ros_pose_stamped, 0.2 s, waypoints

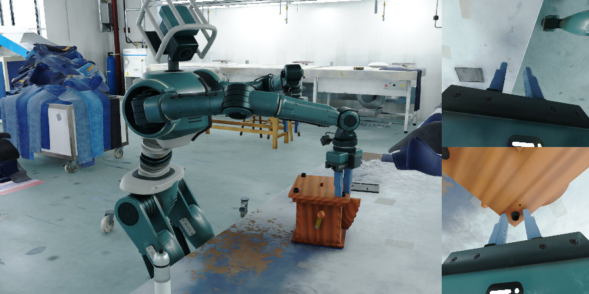R 628 -163 181, 0 0 -100, 50 86 0, 30. L 400 219 273, 0 0 -100, -98 18 0, 32. Base. Camera 736 -1460 623, -34 91 -24, 94 34 -2
right_pose: {position: {x: 0.6281, y: -0.1629, z: 0.1807}, orientation: {x: 0.261, y: 0.965, z: -0.002, w: 0.002}}
right_gripper: {position: 0.0301}
left_pose: {position: {x: 0.3996, y: 0.2194, z: 0.2729}, orientation: {x: -0.642, y: 0.767, z: 0.000, w: 0.000}}
left_gripper: {position: 0.0318}
base: {forward: 0.0000, left: 0.0000, turn_left: 0.000}

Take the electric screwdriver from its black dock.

right_pose: {position: {x: 0.6281, y: -0.1629, z: 0.1867}, orientation: {x: 0.257, y: 0.966, z: -0.002, w: 0.002}}
left_pose: {position: {x: 0.4002, y: 0.2198, z: 0.2730}, orientation: {x: -0.642, y: 0.767, z: 0.000, w: 0.000}}
base: {forward: 0.0000, left: -0.0001, turn_left: 0.000}
